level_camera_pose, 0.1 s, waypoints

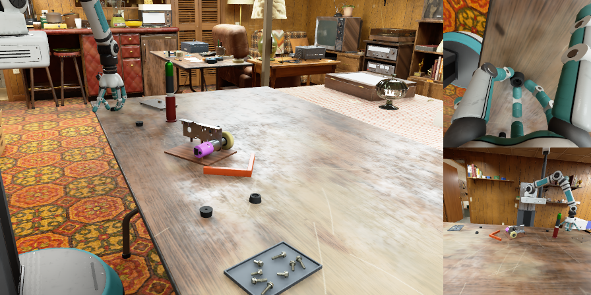R -474 420 1650, 0 100 -1, 99 0 -12, 28, tips 0 -23 146, 113 -37 129, 13 18 147, -12 17 147, -111 -36 131. Base. Camera 437, 0 35 94, 100 0 0
R382605663500600499599500488028t500500500i500500500m500500500r500500500l500500500 B500500500

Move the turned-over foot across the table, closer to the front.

R382605663501600500599499488009t500503501i499500500m497496500r503496500l498500498
